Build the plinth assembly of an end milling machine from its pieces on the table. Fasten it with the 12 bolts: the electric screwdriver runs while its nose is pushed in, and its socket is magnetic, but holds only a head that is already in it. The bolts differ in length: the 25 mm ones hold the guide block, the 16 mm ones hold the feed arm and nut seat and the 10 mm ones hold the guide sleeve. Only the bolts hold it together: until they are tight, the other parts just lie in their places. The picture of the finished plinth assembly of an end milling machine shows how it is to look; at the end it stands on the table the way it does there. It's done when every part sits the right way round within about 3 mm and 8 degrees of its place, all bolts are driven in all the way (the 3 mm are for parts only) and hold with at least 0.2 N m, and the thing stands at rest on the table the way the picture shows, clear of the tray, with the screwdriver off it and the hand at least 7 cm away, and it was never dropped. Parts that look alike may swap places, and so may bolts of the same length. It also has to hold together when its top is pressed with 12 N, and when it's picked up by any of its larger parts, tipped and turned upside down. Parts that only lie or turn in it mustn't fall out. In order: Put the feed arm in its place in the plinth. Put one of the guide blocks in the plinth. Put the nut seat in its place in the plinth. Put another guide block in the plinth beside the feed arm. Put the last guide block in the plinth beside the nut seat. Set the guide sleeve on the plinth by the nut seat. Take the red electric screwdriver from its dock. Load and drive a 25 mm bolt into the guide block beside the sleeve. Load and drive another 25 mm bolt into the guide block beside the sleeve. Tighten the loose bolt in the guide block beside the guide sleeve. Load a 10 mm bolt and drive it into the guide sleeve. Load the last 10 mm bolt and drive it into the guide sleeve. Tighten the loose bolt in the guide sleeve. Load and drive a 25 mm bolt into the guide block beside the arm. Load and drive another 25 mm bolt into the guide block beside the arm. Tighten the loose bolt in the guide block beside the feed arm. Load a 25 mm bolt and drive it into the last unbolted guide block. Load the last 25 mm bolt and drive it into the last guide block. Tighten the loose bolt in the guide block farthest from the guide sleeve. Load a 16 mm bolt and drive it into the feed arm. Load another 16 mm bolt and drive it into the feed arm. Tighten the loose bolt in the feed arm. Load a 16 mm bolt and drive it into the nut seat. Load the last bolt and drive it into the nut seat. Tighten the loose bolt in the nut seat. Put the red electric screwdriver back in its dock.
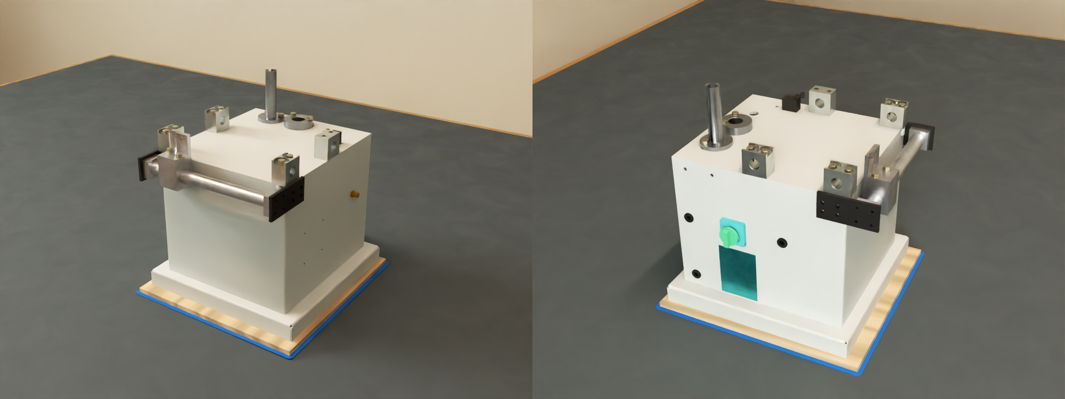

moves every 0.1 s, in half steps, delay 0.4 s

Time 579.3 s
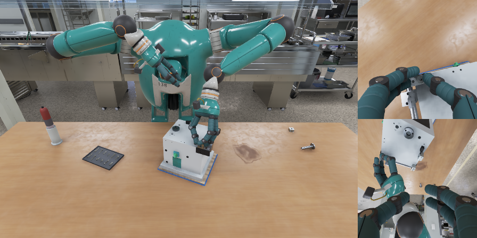C533 R497569417567574498495507600024t500479645i512520647m488521647e389546442 L518610383481584449425522563010t500517645i512495645m488484647e590530444

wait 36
Lt500496499
hold
hold
Lt500497499
hold
hold
hold
hold
hold
hold
hold
hold
hold
hold
hold
hold
hold
hold
hold
Lm500505498
Lt500499499m500502499
Lt500501500m500499500
Lt500502500i500498500m500498500
Lt500505500i500492500m500496500
L500500500t500508500i500483501m500493500
Lt500506501
Li500488502
Li500494501
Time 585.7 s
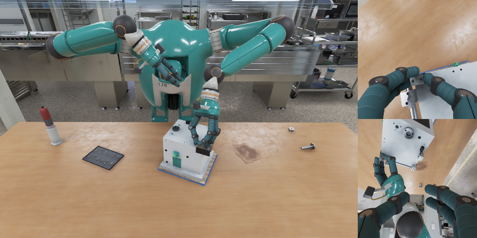C533 R497569417567574498495507600024t500479645i512520647m488521647e389546442 L519611383481584449425521563014t500519645i512493645m488482647e590531444

hold
hold
hold
hold
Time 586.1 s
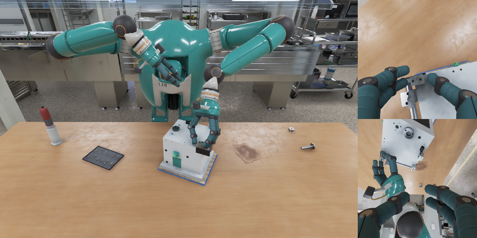C533 R497569417567574498495507600024t500479645i512520647m488521647e389546442 L518610383481584449425521563031t500525646i512478647m488477647e590531444

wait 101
L500496500
L500488500e499486503
L500476500501500502500
L501464502
L517458511503498501500t500501500i500499500m500499500
L540470524506494501500t500500499m500500499
L562482538509488503500t500502500i500498500m500498500
